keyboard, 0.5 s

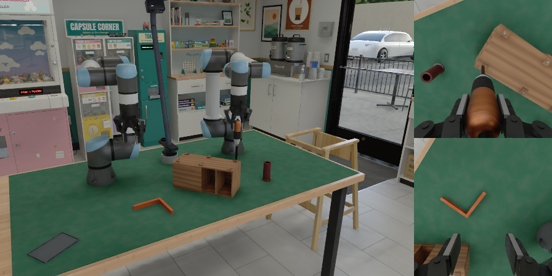R -309 427 1266, 0 100 0, -94 0 33, 55. L 146 433 1480, -1 100 0, -98 -1 -19, 34. Camera 758, 0 32 95, 100 0 0

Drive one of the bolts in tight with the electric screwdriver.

L> x33
